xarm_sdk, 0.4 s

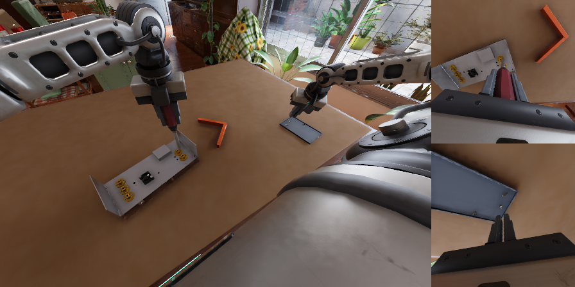R 341 -606 43, 28 -11 -95, 73 67 13, 5. L 436 -107 176, 1 0 -100, -36 -93 0, 28. Base. Head -33 50. Camera 105 -42 444, 54 -35 -77, -55 -84 0
right.set_servo_cartesian([341.2, -605.8, 42.9, 172.2, 15.6, 130.7])
right.set_gripper_position(41)
left.set_servo_cartesian([435.6, -106.8, 175.8, 180.0, -0.4, -21.0])
left.set_gripper_position(218)
base.move(0.0, 0.0, 0.0)
head.move(-33.1, 49.9)

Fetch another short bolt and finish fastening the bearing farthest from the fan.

right.set_servo_cartesian([341.2, -605.0, 41.0, 172.2, 15.7, 130.6])
right.set_gripper_position(59)
left.set_servo_cartesian([435.5, -106.8, 175.6, 180.0, -0.4, -21.0])
left.set_gripper_position(1)
head.move(-33.0, 49.9)
